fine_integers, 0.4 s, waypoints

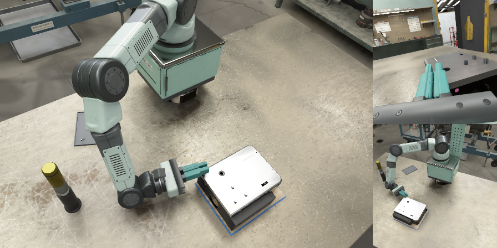R 404 -175 99, 29 95 12, 96 -29 1, 6. Camera 662 -489 829, -46 40 -80, 57 82 8
40372,-17522,9854,-13222,-9872,-14942,599

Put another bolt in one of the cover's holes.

40372,-17523,9851,-13223,-9872,-14942,2099
